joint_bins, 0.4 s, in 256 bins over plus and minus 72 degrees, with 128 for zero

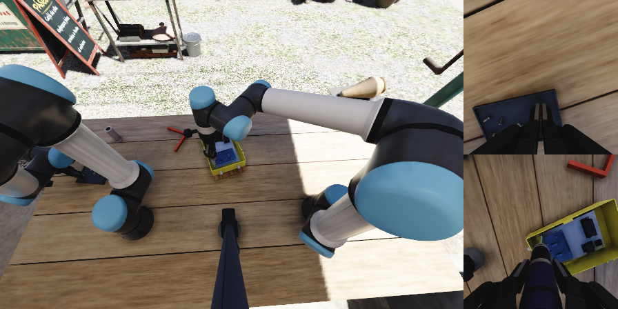R joints 49 7 103 109 90 -32, 302 57 216, 0 0 -100, 99 -16 0, 45. L joints -73 4 138 142 91 86, 292 740 41, -2 1 -100, 35 94 0, 1. Camera -94 -4 847, 50 -3 -87, -6 -100 0

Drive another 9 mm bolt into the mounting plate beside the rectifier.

128 127 125 124 128 128 104 128 125 128 125 128 128 0
